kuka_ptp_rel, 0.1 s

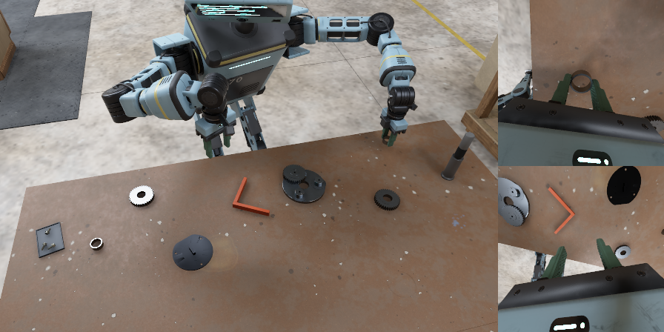R joints 135 50 -81 99 -77 108 -144, 503 -283 285, 0 0 -100, 26 -97 0, 57. L joints 135 58 -123 88 -82 69 -77, 542 421 44, 1 0 -100, 97 -24 1, 37. Torso joints 355. Base. Camera 1276 -578 1078, -61 31 -73, 47 88 -1

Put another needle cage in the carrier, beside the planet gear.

R: PTP_REL {A1 -0.87, A2 0.13, A3 -0.38, A4 0.18, A5 -0.42, A6 -0.67, A7 -0.15}
L: PTP_REL {A1 -0.47, A2 -1.57, A3 0.93, A4 0.57, A5 0.12, A6 0.59, A7 2.13}
L: GRIP(24.7)
SET_torso({t1 5.8})
